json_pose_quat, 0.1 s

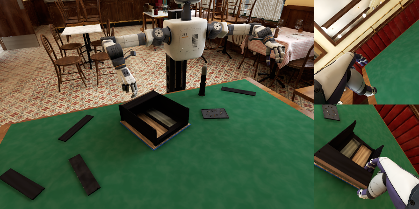R 462 -517 948, -19 -9 -98, 89 40 -21, 65, tips 15 6 125, 24 87 125, 6 87 125, -10 40 66, -21 39 60. L 560 338 1022, 48 -13 -87, -84 22 -50, 77, tips 15 -1 124, 23 -93 126, 6 -93 125, -10 -40 66, -21 -39 60. Base. Camera 1358 -617 1441, -80 23 -55, 30 95 -4
{"right": {"position": [0.462, -0.517, 0.948], "rotation": [0.057, -0.539, -0.835, 0.089], "gripper": 0.065, "thumb": [0.015, 0.006, 0.125], "index": [0.024, 0.087, 0.125], "middle": [0.006, 0.087, 0.125], "ring": [-0.010, 0.040, 0.066], "little": [-0.021, 0.039, 0.060]}, "left": {"position": [0.560, 0.338, 1.022], "rotation": [0.156, -0.589, 0.766, -0.205], "gripper": 0.077, "thumb": [0.015, -0.001, 0.124], "index": [0.023, -0.093, 0.126], "middle": [0.006, -0.093, 0.125], "ring": [-0.010, -0.040, 0.066], "little": [-0.021, -0.039, 0.060]}, "base": [0.000, 0.000, 0.000]}

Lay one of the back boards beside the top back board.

{"right": {"position": [0.462, -0.518, 0.947], "rotation": [0.057, -0.539, -0.835, 0.088], "index": [0.023, 0.086, 0.125]}, "left": {"gripper": 0.078, "index": [0.024, -0.094, 0.126], "middle": [0.006, -0.094, 0.125]}, "base": [0.000, -0.054, 0.000]}
